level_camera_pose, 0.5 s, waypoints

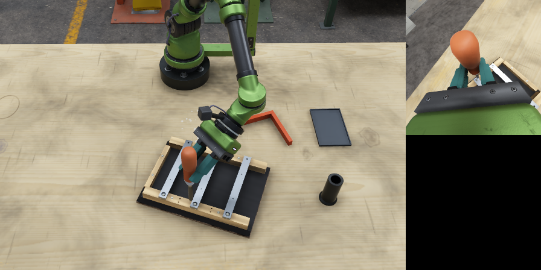R -27 798 559, -63 60 -50, -62 1 79, 29. Camera 983, 0 77 64, 100 0 0
R493700390437560450438501579029

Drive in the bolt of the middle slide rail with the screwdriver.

R494701390437560450438501579000
